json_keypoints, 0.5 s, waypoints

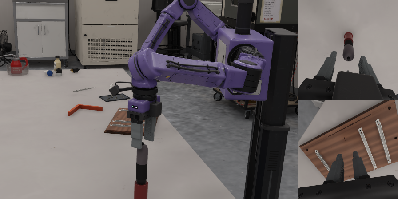R 468 -79 97, 0 0 -100, 36 93 0, 24. L 437 682 230, 0 1 -100, 49 87 0, 56. Base. Camera 416 1725 667, 1 -96 -29, -100 -2 4
{"right": {"points": [467.9, -79.4, 216.5, 459.9, -99.8, 96.5, 475.7, -58.6, 96.5]}, "left": {"points": [437.5, 681.2, 349.7, 455.8, 715.0, 229.9, 418.8, 648.9, 229.5]}, "base": [0.0, 0.0, 0.000]}

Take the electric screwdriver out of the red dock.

{"right": {"points": [468.2, -79.3, 216.5, 459.9, -99.9, 96.5, 475.7, -58.7, 96.4]}, "left": {"points": [439.1, 681.1, 276.8, 457.0, 713.5, 157.0, 421.4, 650.0, 156.6]}}
